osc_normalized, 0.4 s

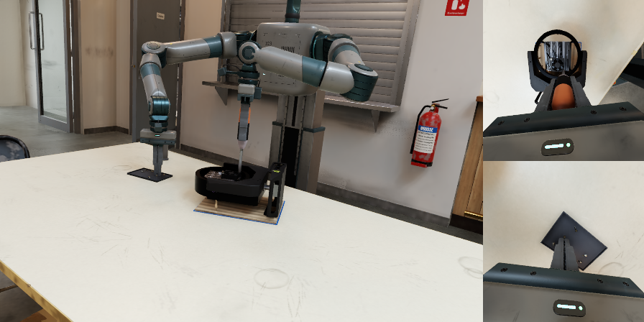R 621 -192 16, 0 0 -100, 63 -78 0, 2. L 604 191 231, 0 -1 -100, -84 -54 1, 35. Base. Camera 1597 917 475, -78 -57 -26, -60 79 8

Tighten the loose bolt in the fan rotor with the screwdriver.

[0.003, 0.003, 0.128, 0.000, 0.000, 0.000, 1.00, 0.007, -0.003, 0.149, 0.000, 0.000, 0.000, 0.60, 0.000, 0.000, 0.000]
